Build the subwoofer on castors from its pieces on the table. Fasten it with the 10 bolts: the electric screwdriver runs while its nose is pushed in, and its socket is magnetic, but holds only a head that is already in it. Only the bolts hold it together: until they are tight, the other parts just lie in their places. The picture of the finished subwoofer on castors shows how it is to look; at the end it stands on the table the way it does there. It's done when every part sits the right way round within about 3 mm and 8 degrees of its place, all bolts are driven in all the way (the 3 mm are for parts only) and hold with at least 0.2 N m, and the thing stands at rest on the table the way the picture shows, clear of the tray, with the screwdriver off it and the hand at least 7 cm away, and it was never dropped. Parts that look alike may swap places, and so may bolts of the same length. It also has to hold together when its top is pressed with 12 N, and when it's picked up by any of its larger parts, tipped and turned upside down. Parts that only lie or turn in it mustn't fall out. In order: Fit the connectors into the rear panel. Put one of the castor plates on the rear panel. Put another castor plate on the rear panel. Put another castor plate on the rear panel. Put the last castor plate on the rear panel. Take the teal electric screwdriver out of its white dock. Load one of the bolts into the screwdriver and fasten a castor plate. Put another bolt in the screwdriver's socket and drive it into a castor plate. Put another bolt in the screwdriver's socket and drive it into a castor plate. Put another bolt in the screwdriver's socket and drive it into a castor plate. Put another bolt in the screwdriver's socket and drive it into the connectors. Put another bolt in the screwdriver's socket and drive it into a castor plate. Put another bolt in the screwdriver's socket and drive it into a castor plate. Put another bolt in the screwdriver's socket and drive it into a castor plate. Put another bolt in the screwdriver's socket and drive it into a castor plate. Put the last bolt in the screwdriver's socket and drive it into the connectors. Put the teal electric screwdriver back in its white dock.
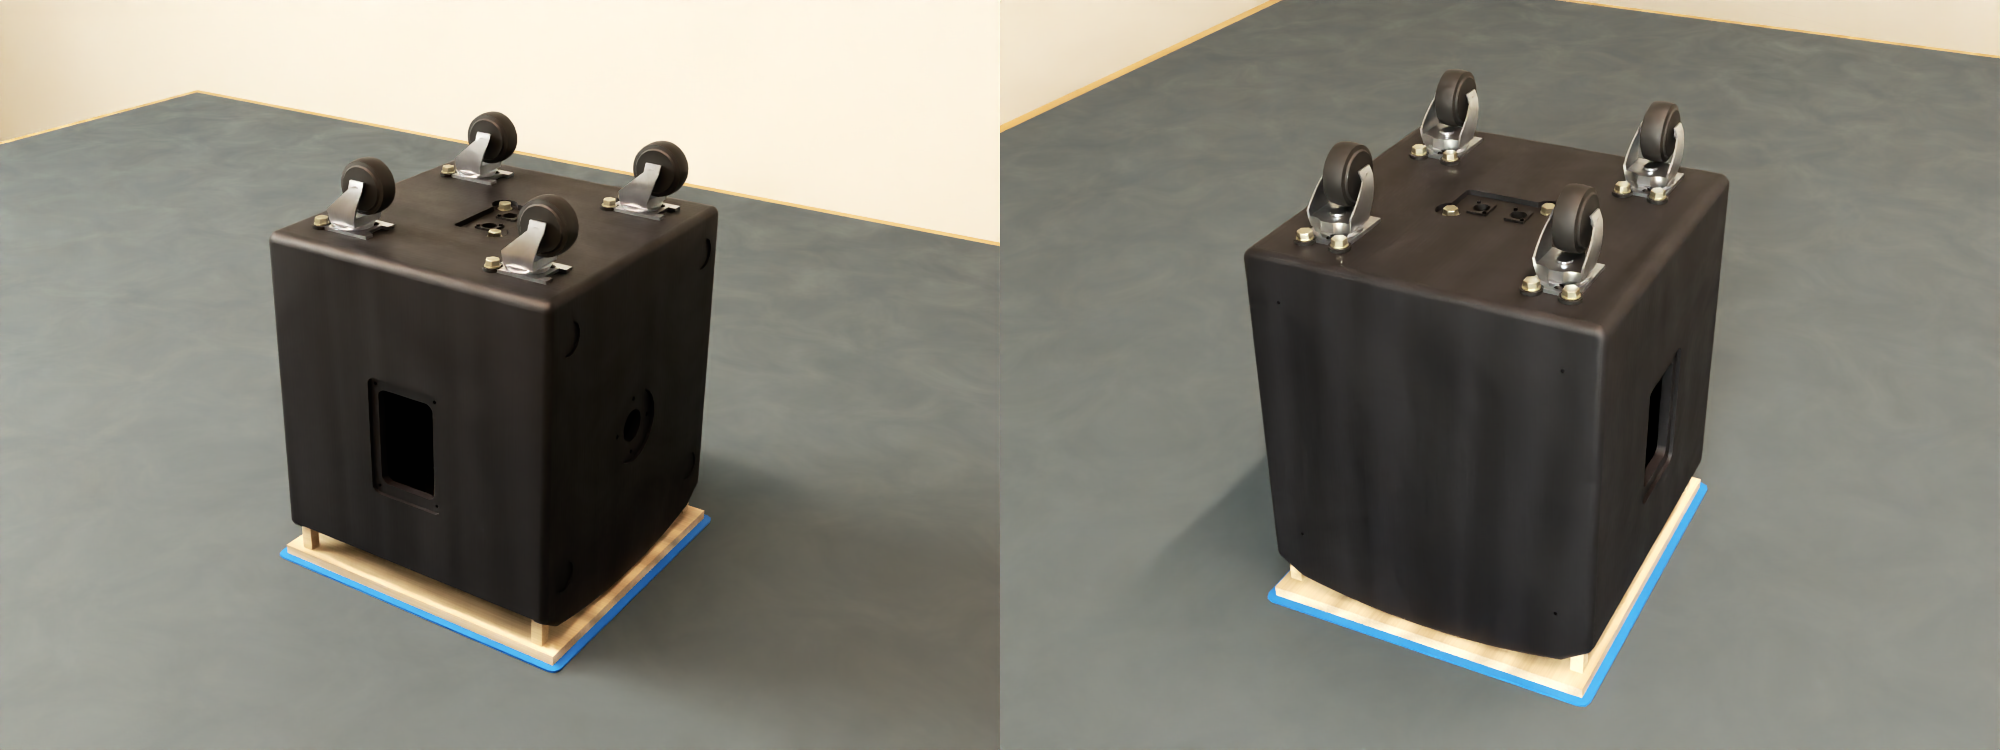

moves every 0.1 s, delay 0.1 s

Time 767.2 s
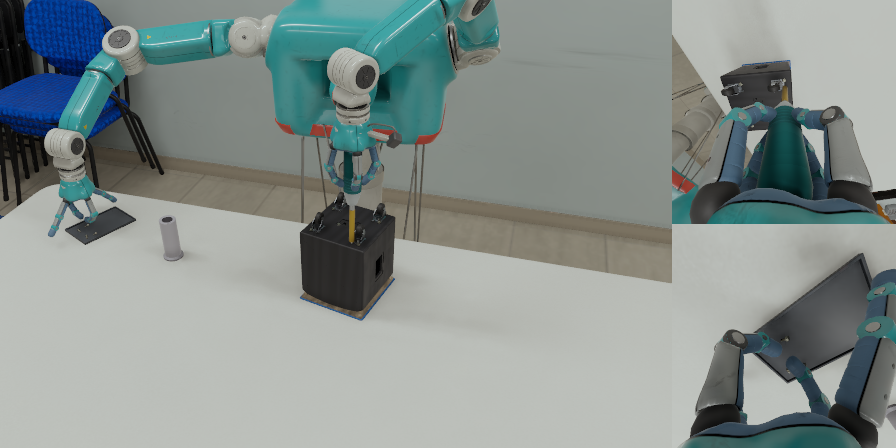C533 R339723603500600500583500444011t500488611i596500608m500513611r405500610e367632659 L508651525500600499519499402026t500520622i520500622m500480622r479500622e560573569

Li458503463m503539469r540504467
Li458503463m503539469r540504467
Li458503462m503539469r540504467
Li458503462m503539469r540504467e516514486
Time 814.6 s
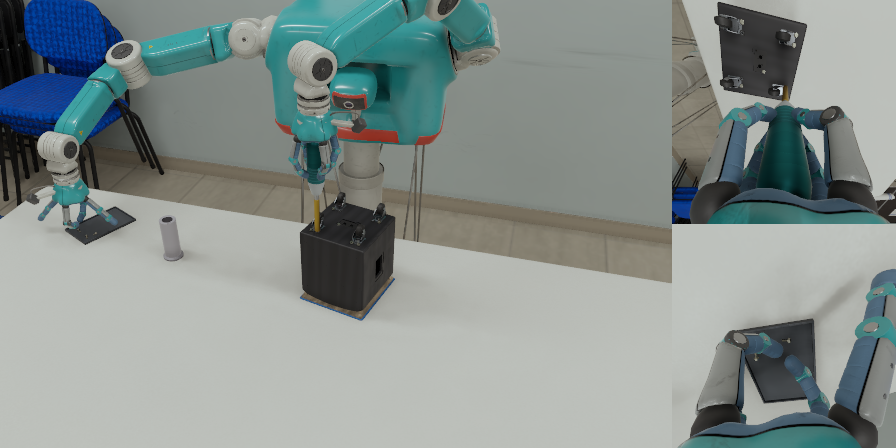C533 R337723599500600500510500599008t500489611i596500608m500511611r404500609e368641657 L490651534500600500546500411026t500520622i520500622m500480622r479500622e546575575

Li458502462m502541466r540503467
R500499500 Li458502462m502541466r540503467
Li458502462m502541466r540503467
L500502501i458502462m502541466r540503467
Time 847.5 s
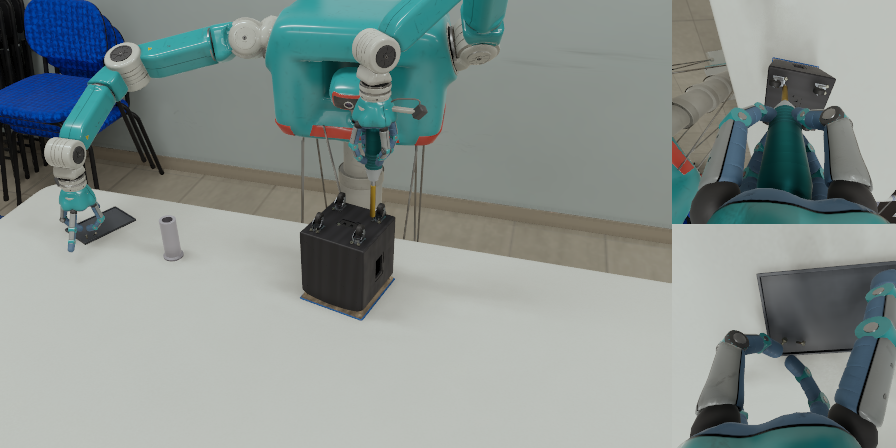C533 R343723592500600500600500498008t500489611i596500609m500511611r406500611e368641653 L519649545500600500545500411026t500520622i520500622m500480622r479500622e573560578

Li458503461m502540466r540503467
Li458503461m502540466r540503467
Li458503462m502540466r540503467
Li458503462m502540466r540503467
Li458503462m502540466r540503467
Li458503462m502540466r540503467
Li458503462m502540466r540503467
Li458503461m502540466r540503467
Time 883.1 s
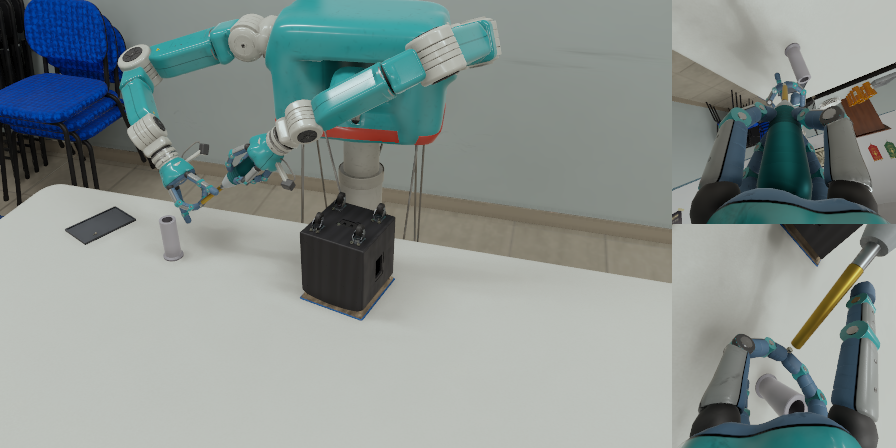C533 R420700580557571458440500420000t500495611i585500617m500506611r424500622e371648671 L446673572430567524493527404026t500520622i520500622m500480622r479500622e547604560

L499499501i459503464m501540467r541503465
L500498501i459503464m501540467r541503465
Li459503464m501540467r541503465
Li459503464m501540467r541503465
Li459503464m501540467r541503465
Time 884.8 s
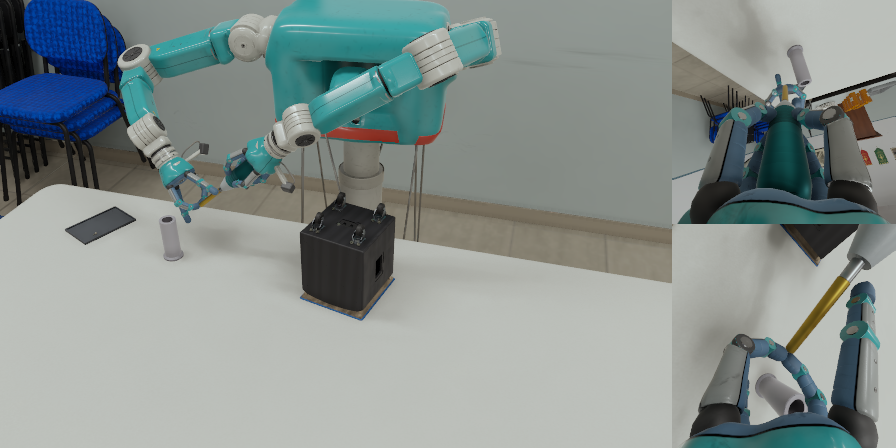C533 R420700580557571458440500420000t500495611i585500617m500506611r424500622e371648671 L445675572430567524504537407026t500520622i520500622m500480622r479500622e546604561

L500498501513487496500i459503464m501540467r541503465
L500498501514487496500i459503464m501540467r541503465
L500499501514487495500i459503464m501540467r541503465
L500498500513487495500i459503464m501540467r541503465
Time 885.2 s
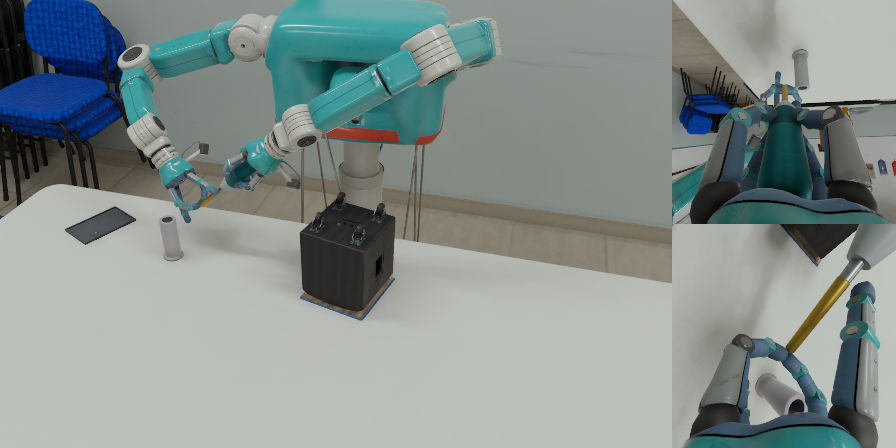C533 R419700580557571458440500420000t500495611i585500617m500506611r424500622e371648671 L445675572429567524524555420026t500520622i520500622m500480622r479500622e545603562

Rt500506495 L500498501513487496500i459503464m501540467r541503465
L500497501514487496500i459503464m501540467r541503465
L500498501514487496500i459503464m501540467r541503465
L500498501513487496500i459503464m501540467r541503465
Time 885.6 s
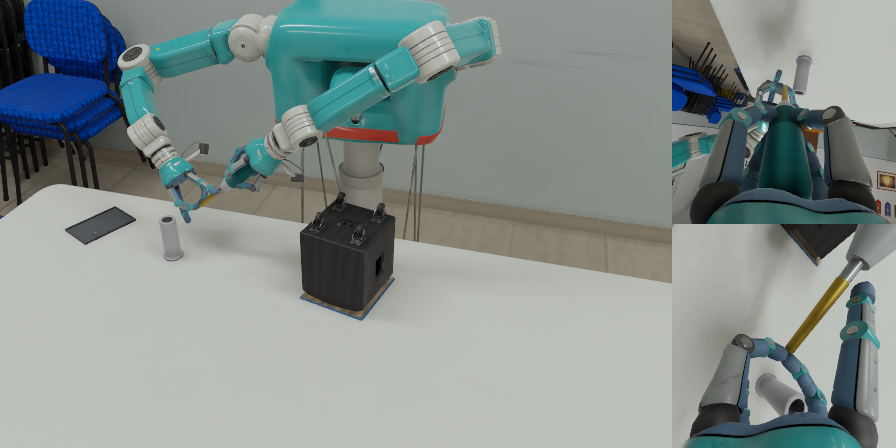C533 R420700580557571458440500420000t500495611i585500617m500506611r424500622e371648671 L445675572429566524542567439026t500520622i520500622m500480622r479500622e545601562

L501498502513488495500i459503464m501540467r541503465
L500498501513488496500i459503464m501540467r541503465
L500498501514487496500i458503464m501540468r541503466
L500498501513488496500i458503464m501540467r541503465
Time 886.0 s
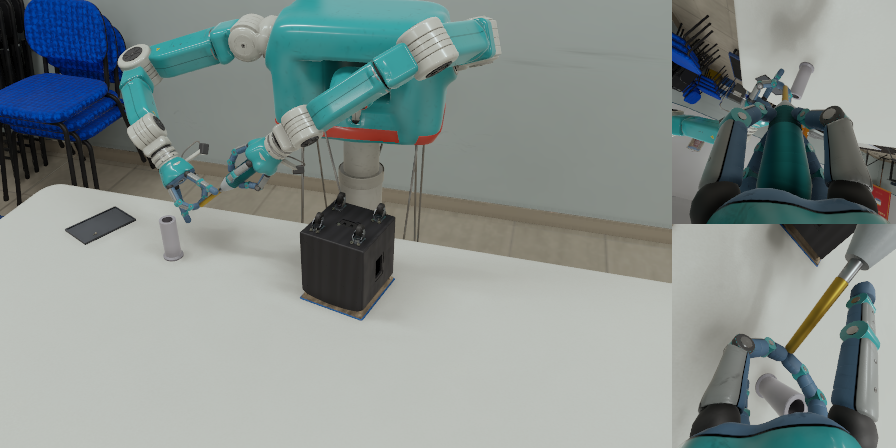C533 R420700580557571458440500420000t500495611i585500617m500506611r424500622e371648671 L445675572429566524558574467026t500520622i520500622m500480622r479500622e544600563

L500497501507493497500i458503464m501540467r541503465
L500498501502497499500i459503464m501540467r541503465
Li459503464m501540468r541503466
Rm500487489 Li459503464m501540467r541503465
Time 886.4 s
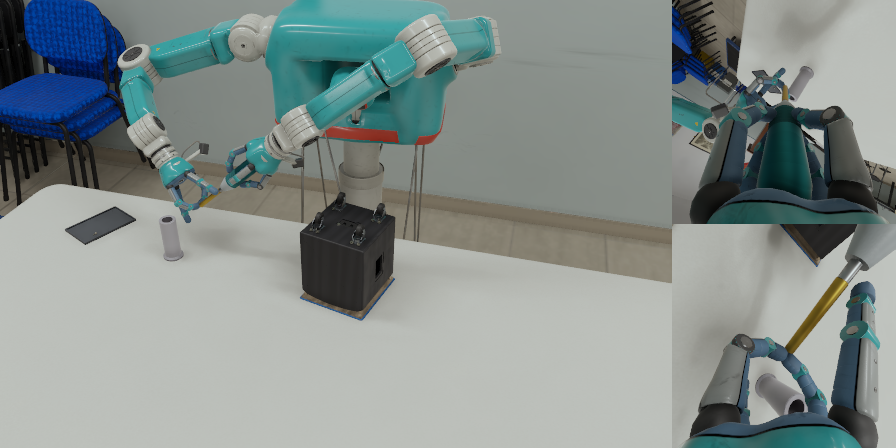C533 R419700580557571458440500420000t500495611i585500617m500506611r424500622e371648671 L445675572429566523562575476026t500520622i520500622m500480622r479500622e543599564

Li458503463m501540467r541503465e497496503
Li458503464m501540468r541503466
L500497501i459503464m501540468r541503465
Li459503464m501540468r541503465
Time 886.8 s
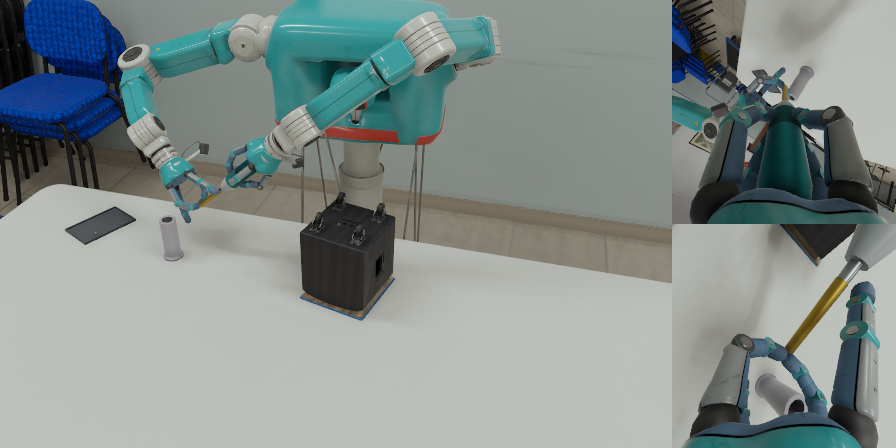C533 R419700580557571458440500420000t500495611i585500617m500506611r424500622e371648671 L445675572429566523562575476026t500520622i520500622m500480622r479500622e543598564

L500498500499502501500i458503464m501540468r541503466
L500498501497503501500i458503463m501540467r541503465
L500498501494506502500i458503464m501540467r541503465
L500498501491509503500i459503464m501540468r541503465
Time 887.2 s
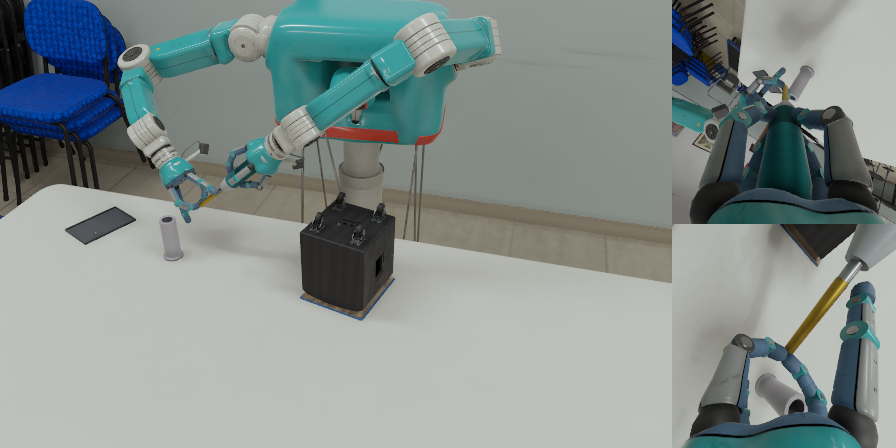C533 R420700580557571458440500420000t500495611i585500617m500506611r424500622e371648671 L445675572429566524560575471026t500520622i520500622m500480622r479500622e543599564

L500498500489511504500i459503464m501540468r541503465
L500497501487512504500i458503464m501540468r541503465
L500497501490509503500i458503464m501540468r541503466
Li459503464m501540467r541503465
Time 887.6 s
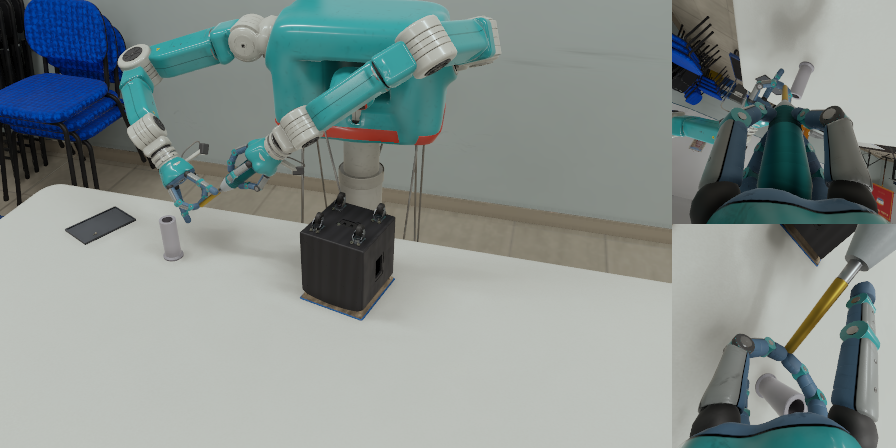C533 R420700580557571458440500420000t500495611i585500617m500506611r424500622e371648671 L445675572429567524550571450026t500520622i520500622m500480622r479500622e543600564

Li459503464m501540467r541503465
Li459503464m501540468r541503465
Li459503464m501540468r541503465
Li458503464m501540468r541503465
Li458503464m501540468r541503465
Li459503464m501540467r541503465
R501499501t500505497m500492493 Li459503464m501540467r541503465
Rt500501499m500498498 Li459503464m501540468r541503465
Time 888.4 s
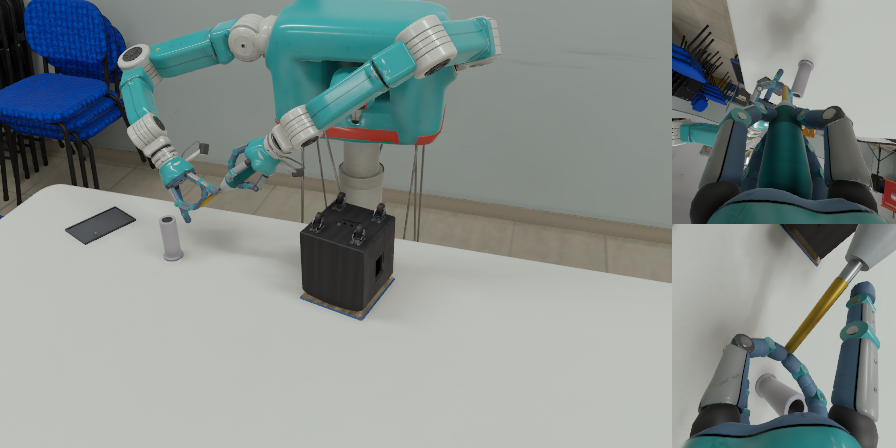C533 R420700580557571458440500420000t500495611i585500617m500506611r424500622e371648671 L445675572429567524549570448026t500520622i520500622m500480622r479500622e543600564

Rt500499500m500501500 Li459503464m501540468r541503465
Rt500497500m500503500 Li459503464m501540468r541503465
R500499500t500496500m500504500 Li459503464m501540468r541503465
Rt500494500i501500499m500505500r497500499 Li459503464m501540468r541503465
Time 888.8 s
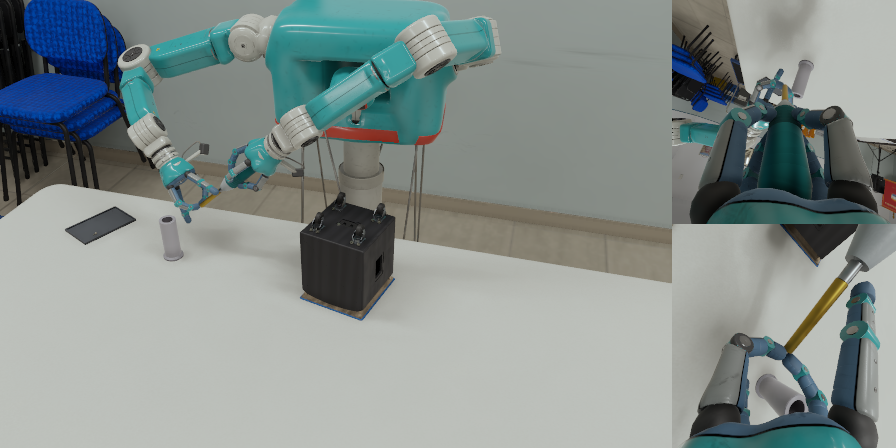C533 R420700580557571458440500420003t500492611i585500617m500508611r424500622e371648671 L445675572429567524549570448026t500520622i520500622m500480622r479500622e543600564

Ri506500495m500504500r489500494 Li458503464m501540468r541503465
R500498501i507500495r485500491 L501498501i458503463m501540467r541503465
Ri509500493r486500491 Li459503464m502540467r541503465
R499499502r490500493 Li459503464m502540467r541503465
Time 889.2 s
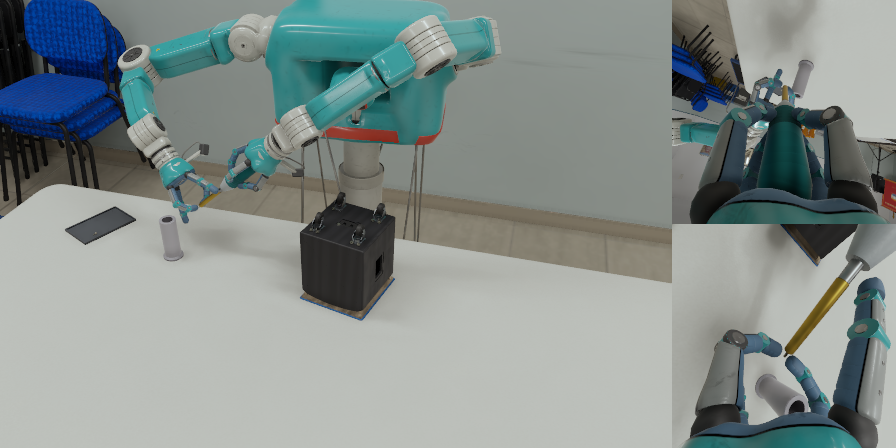C533 R420700580557571458440500420011t500488611i592500612m500512611r411500614e371648671 L445675572429566524549570448026t500520622i520500622m500480622r479500622e543600564

R498500502i504500497r494500495 Li459503464m502540467r541503465
R496501502i503500497r496500497 Li458503464m502540468r541503466
R496502502i502500498 Li458503464m502540468r541503466
R496503502r498500498 Li458503463m502540467r541503465
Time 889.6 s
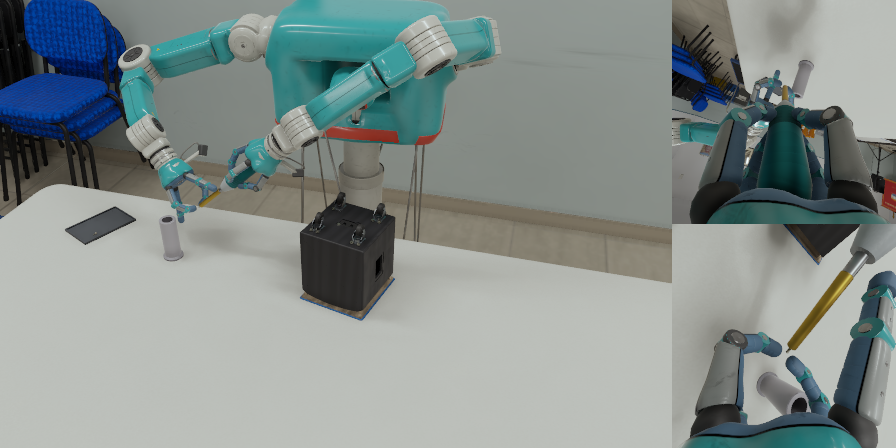C533 R418701581557571458440500420011t500488611i595500609m500512611r405500610e371648672 L445675572429566524549570448026t500520622i520500622m500480622r479500622e543600564

R497502502 Li459503464m502540467r541503465
Li459503464m502540467r541503465
Li459503464m502540468r541503465
Li458503464m502540468r541503466
Li458503463m502540467r541503465
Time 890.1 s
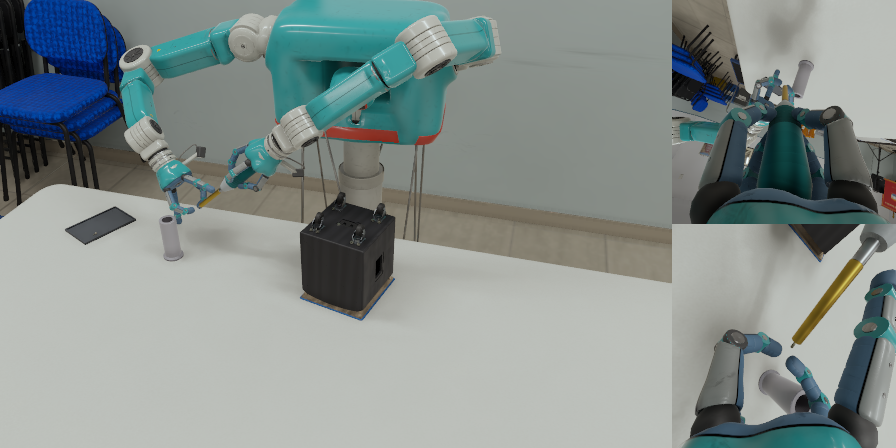C533 R417702581557571458440500420011t500488611i596500609m500512611r404500609e371649672 L445675572429566524549570448026t500520622i520500622m500480622r479500622e543600564

Li458503463m502540467r541503465
Li459503464m502540467r541503465
Li459503464m502540467r541503465
Li459503464m502540468r541503465
Li458503464m502540468r541503466
Li458503464m502540468r541503466
Li458503464m502540468r541503466
Li459503464m502540468r541503465
Li459503464m502540468r541503465
Li458503464m502540468r541503466
Li458503463m502540467r541503465
Li458503464m502540468r541503466
Li459503464m502540467r541503465
Li459503464m502540468r541503465
Li458503464m502540468r541503466
Li458503464m502540468r541503466
Li458503464m502540468r541503466
R498499502503503499500 L503495500i459503464m502540468r541503465
R494498505507507497500 L507491499i459503464m502540468r541503465
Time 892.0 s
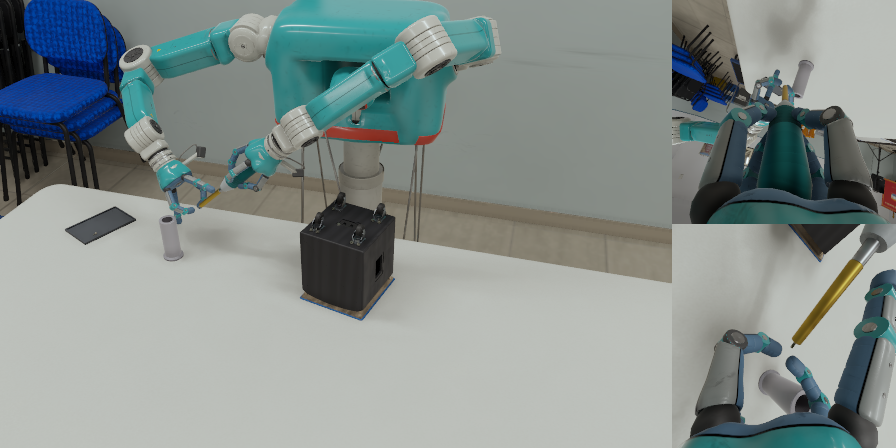C533 R417702581557571458440501420011t500488611i596500609m500512611r404500609e371648672 L445675572429567524549570448026t500520622i520500622m500480622r479500622e544599564

R489498509513514495500 L513486496i458503464m502540468r541503465
R486498511518521493500 L518482495i458503464m502540468r541503466
R484498513521525491500 L522478493499501500500i459503464m502540468r541503465
R483498514521526491500 L525475492498501498500i459503464m502540468r541503465
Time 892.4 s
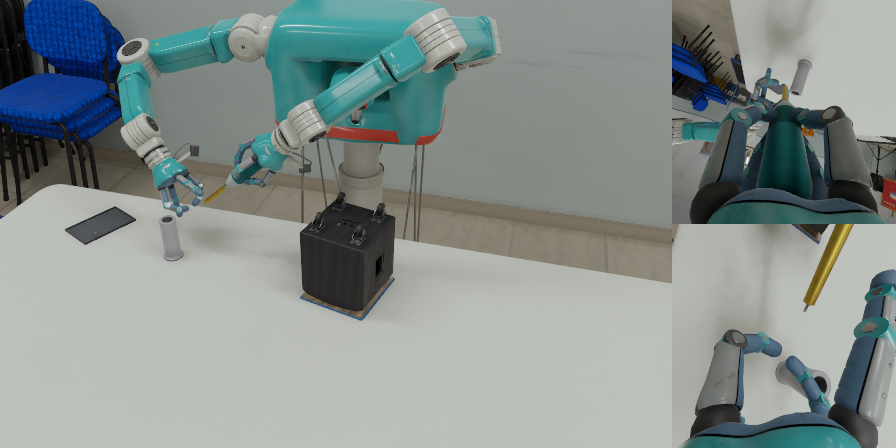C533 R412702585553575460424522439011t500488611i596500609m500512611r404500609e370641674 L451669570429566524548570448026t500520622i520500622m500480622r479500622e551593562

R482498515521527491500 L528475492495502494500i459503464m502540468r541503465e515464510
R483498515522528492500 L530476492493504491500i458503464m502540468r541503465
R483498515521529492500 L532476491491506488500i459503464m502540468r541503465
R484497515520529492500 L533476490489507485500i459503464m502540468r541503465
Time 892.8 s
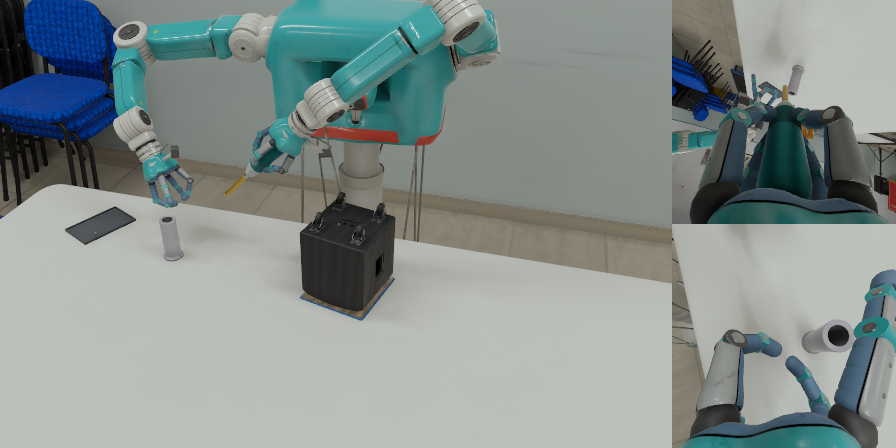C533 R404702591547581465412545486011t500488611i596500609m500512611r404500609e368630676 L463660566437575521552561440026t500520622i520500622m500480622r479500622e556577568

R483498514520530493500 L533476490488508484500i459503464m502540468r541503465
R482499514519530494500e500470495 L534477490489509483500i459503464m502540468r541503466
R482498514519530494500 L534478490490509483500i459503464m502540468r541503465
R482498513518531494500 L534477489490509483500t500469478i459503464m502540468r541503465
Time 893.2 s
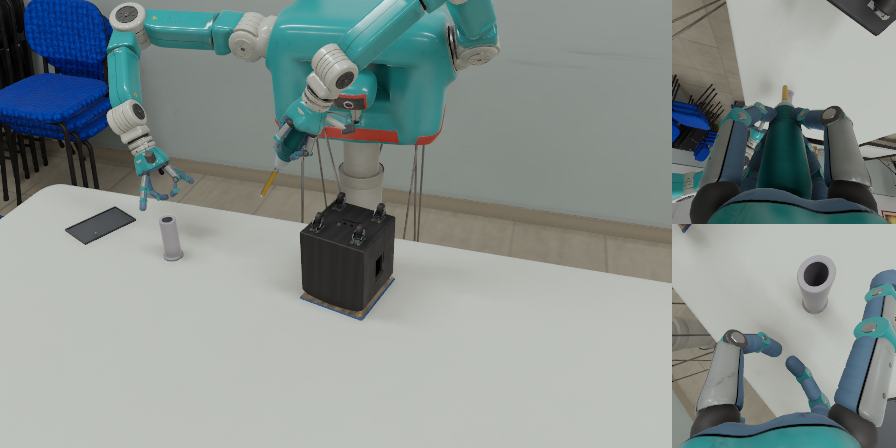C533 R396702597541586469423551538011t500488611i596500609m500512611r404500609e368617674 L479651562460590514556537426026t500520622i520500622m500480622r479500622e557563579

R482498514517532495500 L533477489490509483500i458503464m502540468r541503465
R481498515517532495500 L532477490491510483500t500470479i459503464m502540468r541503465
R481499512517532495500 L530479491493509483500i459503464m502540468r541503465
R481500508516533496500 L527481491494508485500t500469478i459503464m502540468r541503465e505495506
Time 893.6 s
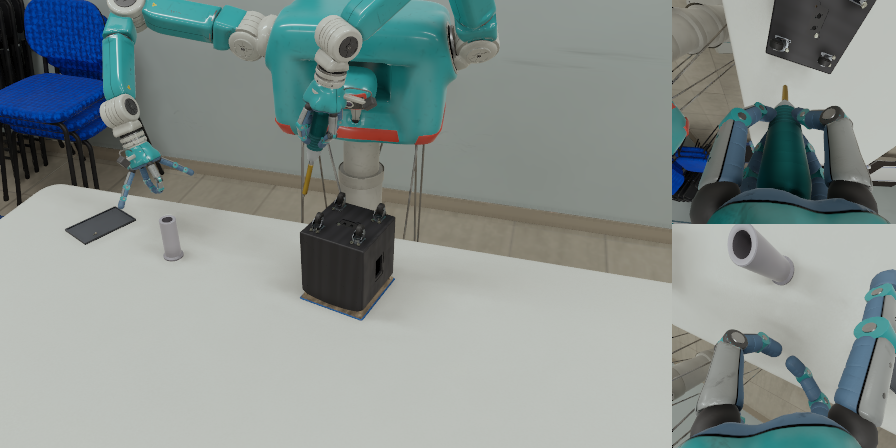C533 R388702603534590475456540581011t500488611i596500609m500512611r404500609e370608672 L494643557485599505551513415026t500520622i520500622m500480622r479500622e557556588

R481503504515533497500 L519486494495506489500i458503463m502540467r541503465e508499499
R480505500514533497500 L513490497497503493500i458503463m502540467r541503465
R480507497513533497500 L506494499499502496500t500470479i459503464m502540468r541503465
R480507496513534498500 Li459503464m502540468r541503465
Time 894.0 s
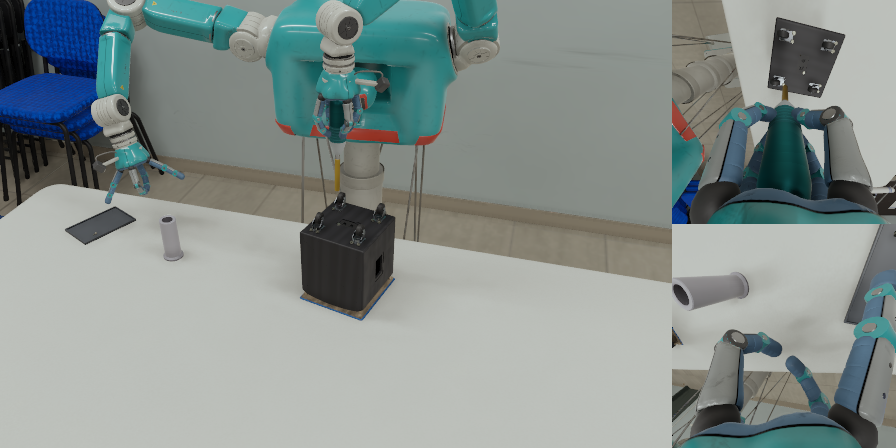C533 R378705603527594480509518598011t500488611i596500609m500512611r404500609e369612672 L502638555500600500545500411026t500520622i520500622m500480622r479500622e559555588

R481507495513534499500 L500498501500500500500t500469478i458503463m502540467r541503465
R481507494512535499500 Li458503463m502540467r541503465
R480508495511535499500 Li458503463m502540467r541503465
R480508495511535500500 L500497501t500470479i459503464m502540468r541503465
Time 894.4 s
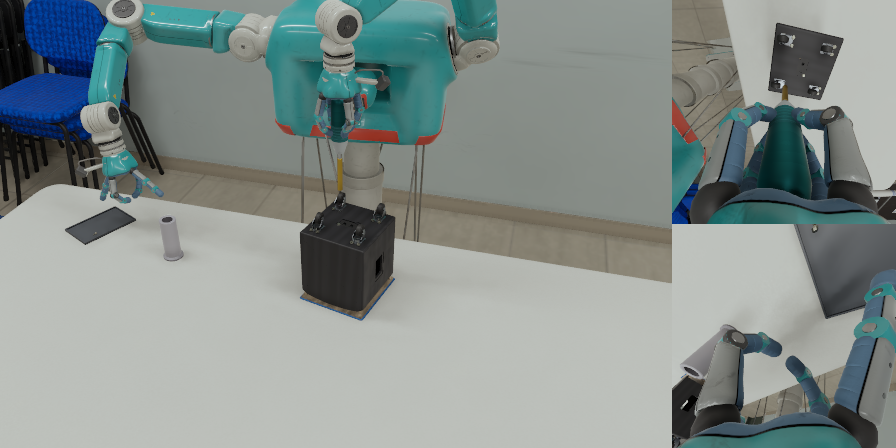C533 R369709601520597485557501582011t500488611i596500609m500512611r404500609e368620670 L502638555500600500545500411026t500520622i520500622m500480622r479500622e559555588

R481507495510535500500 Li459503464m502540468r541503465
R481507495509536501500 Li458503463m502540467r541503465
R480507495509536502500 Lt500469478i458503463m502540467r541503465
R480507495508535502500 Li458503463m502540467r541503465
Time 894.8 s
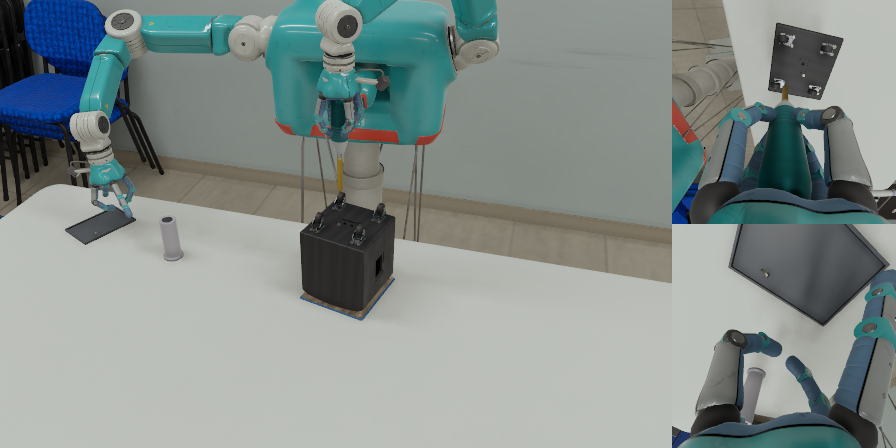C533 R362713599513599490588493546011t500488611i596500609m500512611r404500609e367627666 L502638555500600500545500411026t500520622i520500622m500480622r479500622e559555588

R481508495507535502500 Li459503464m502540468r541503465
R481508495506536503500 Li459503464m502540468r541503465
R481508495506536504500 Li458503463m502540467r541503465
R482509495505535504500 Li458503463m502540467r541503465
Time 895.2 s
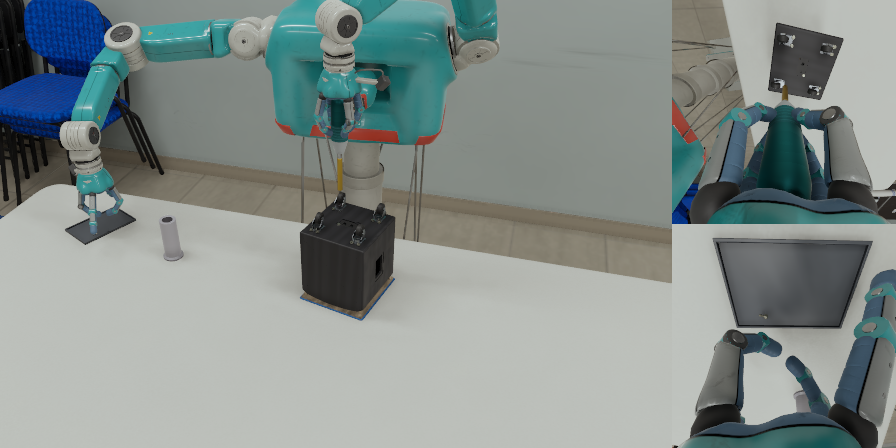C533 R353717596506600496600494494011t500488611i596500609m500512611r404500609e367634661 L502638555500600500545500411026t500520622i520500622m500480622r479500622e559555588

R485509496504529503500 Li458503464m502540468r541503466
R488509498503522503500 Lt500470479i459503464m502540468r541503465
R493508499501513502500 Li458503463m502540467r541503465
R497506500500506501500 Li458503463m502540467r541503465
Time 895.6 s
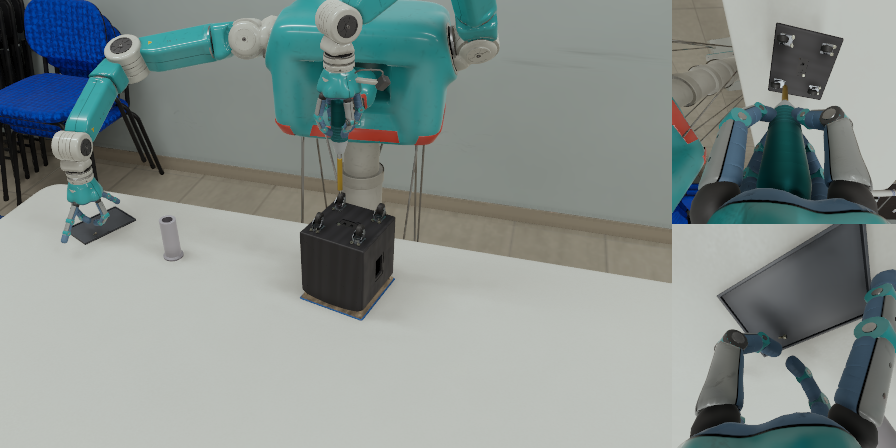C533 R346722595500600500590500456011t500488611i596500609m500512611r404500609e368639657 L501638555500600500545500411026t500520622i520500622m500480622r479500622e559555588

Li458503463m502540467r541503465
Li459503464m502540468r541503465
Li459503464m502540468r541503465
Li458503463m502540467r541503465
Li458503463m502540467r541503465
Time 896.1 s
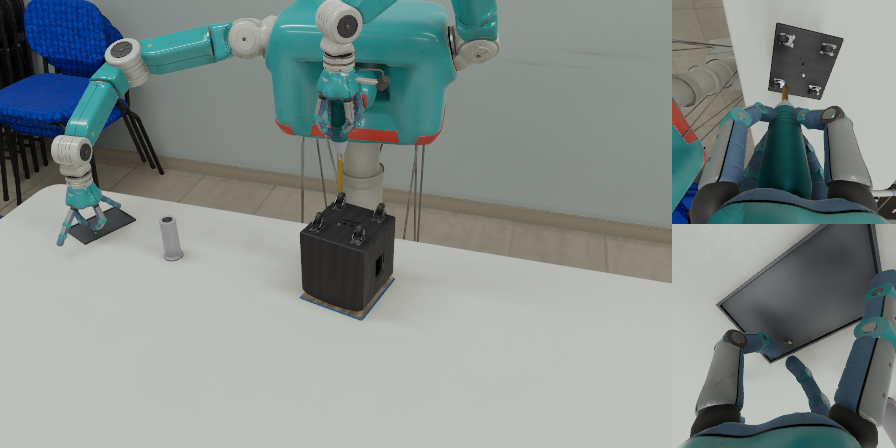C533 R346723595500600500588500453011t500488611i596500609m500512611r404500609e368639657 L501638555500600500545500411026t500520622i520500622m500480622r479500622e559555588

Li458503463m502540467r541503465
Li459503464m502540468r541503466
Li459503464m502540468r541503465
Li458503463m502540467r541503465
Li458503463m502540467r541503465
Li458503463m502540467r541503465
Li459503464m502540468r541503466
Li459503464m502540468r541503466
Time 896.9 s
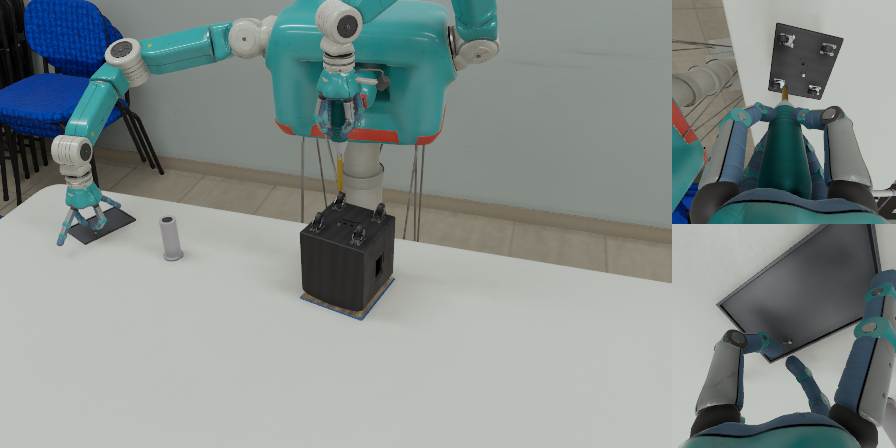C533 R346723595500600500588500453011t500488611i596500609m500512611r404500609e368639657 L502638555500600500545500411026t500520622i520500622m500480622r479500622e559555588

Li458503463m502540467r541503465
Li458503463m502540467r541503465
Li458503463m502540467r541503465
Li459503464m502540468r541503466
Li459503464m502540468r541503466
Li458503463m502540467r541503465
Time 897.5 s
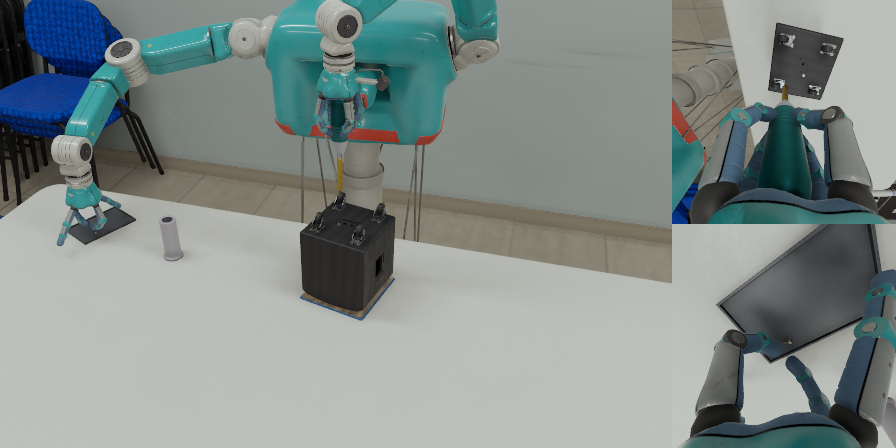C533 R346723595500600500588500453011t500488611i596500609m500512611r404500609e368639657 L502638555500600500545500411026t500520622i520500622m500480622r479500622e559555588

L500499501i458503463m502540467r541503465
L500502501i458503463m502540467r541503465
L500506501i459503464m502540468r541503466
L500511501i459503464m502540468r541503466
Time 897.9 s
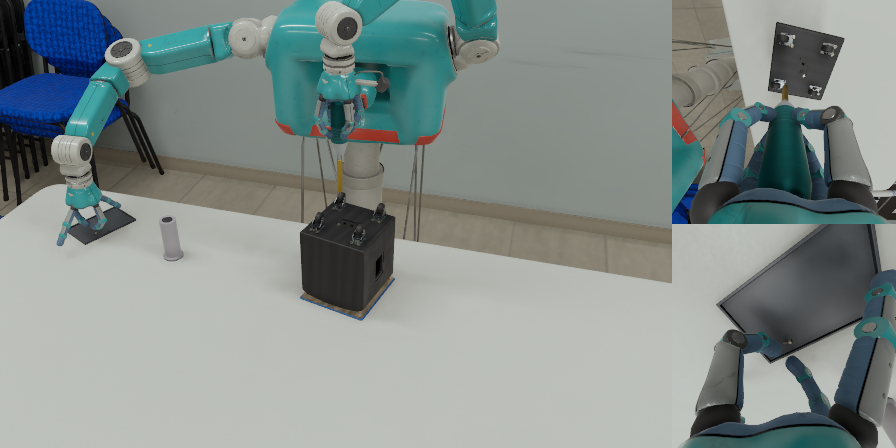C533 R346723595500600500588500453011t500488611i596500609m500512611r404500609e368639657 L501640555500600500545500411026t500520622i520500622m500480622r479500622e559556587

L500514501i458503463m502540467r541503465
L501515500i458503463m502540468r541503465
L501511500i458503463m502540467r541503465
L501506500i459503463m502540467r541503465
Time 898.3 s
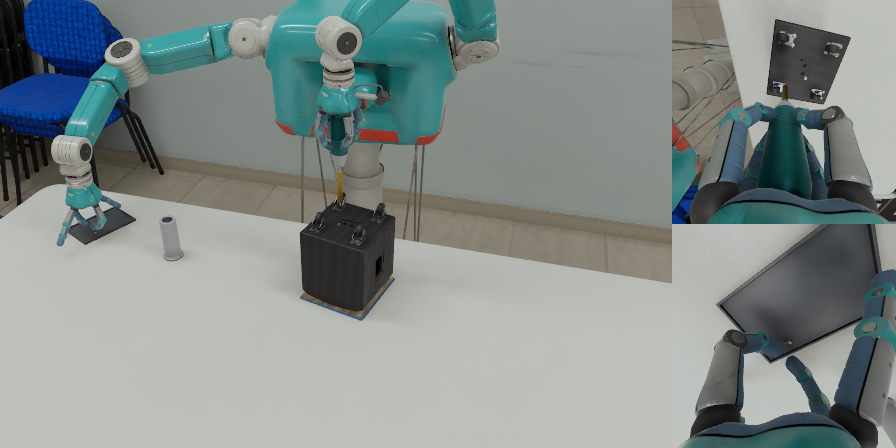C533 R346723595500600500588500453011t500488611i596500609m500512611r404500609e368639657 L501647554500600501545500411026t500520622i520500622m500480622r479500622e557558585

L500502501i459503463m502540467r541503465
Li458503463m502540467r541503465
Li458503463m502540467r541503465
Li459503463m502540467r541503465
Li459503464m502540468r541503465
